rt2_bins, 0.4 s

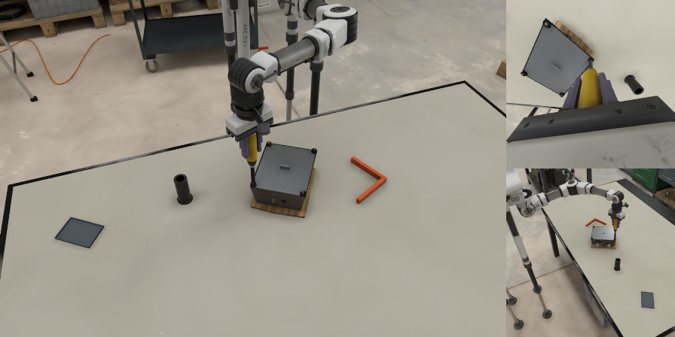R 777 -327 227, 1 1 -100, 34 -94 0, 30. Base. Camera 1526 -526 954, -67 18 -72, 30 95 -4

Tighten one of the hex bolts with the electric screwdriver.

0 134 130 144 128 128 128 208 128 128 128
